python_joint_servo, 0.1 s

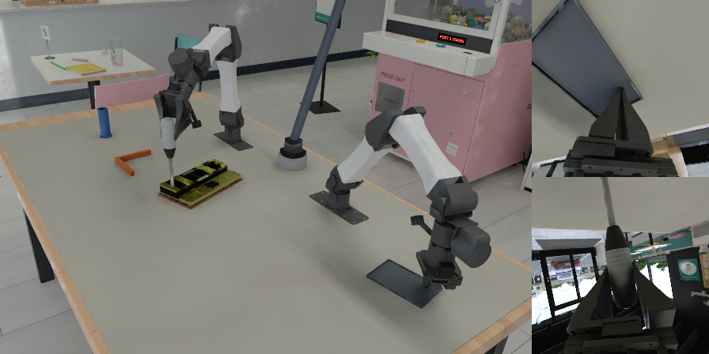R joints 37 8 94 19 90 0, 453 1 208, 68 52 -52, -61 79 0, 37. L joints -76 38 77 64 90 -22, 140 682 15, 0 0 -100, -81 59 0, 2. Camera 965 1171 723, -52 -72 -45, -82 58 3
right.servo_j([0.651, 0.140, 1.648, 0.328, 1.562, -0.003])
right.gripper.move(0.037)
left.servo_j([-1.325, 0.670, 1.350, 1.121, 1.567, -0.386])
left.gripper.move(0.002)

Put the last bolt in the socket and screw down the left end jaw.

right.servo_j([0.651, 0.138, 1.650, 0.326, 1.564, -0.002])
right.gripper.move(0.027)
left.servo_j([-1.325, 0.670, 1.350, 1.127, 1.566, -0.386])
left.gripper.move(0.000)
